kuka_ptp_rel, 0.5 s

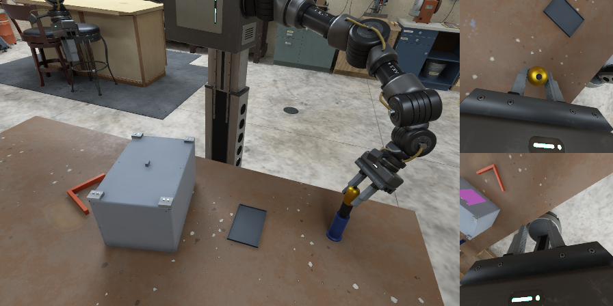R joints 112 59 -108 120 -72 11 -16, 470 -332 358, 11 21 -97, -19 -96 -22, 39. L joints 67 72 -99 40 -54 46 19, 424 715 170, 32 -36 -88, -75 -66 0, 34. Torso joints 849. Base. Camera 1058 660 678, -72 -38 -58, -50 87 5

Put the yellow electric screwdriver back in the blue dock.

R: PTP_REL {A1 0.01, A2 -0.07, A3 0.02, A4 0.03, A5 -0.01, A6 -0.01, A7 0.10}
L: PTP_REL {A1 -0.17, A2 -0.28, A3 -0.32, A4 -0.67, A5 0.18, A6 0.60, A7 -0.13}
L: GRIP(56.2)
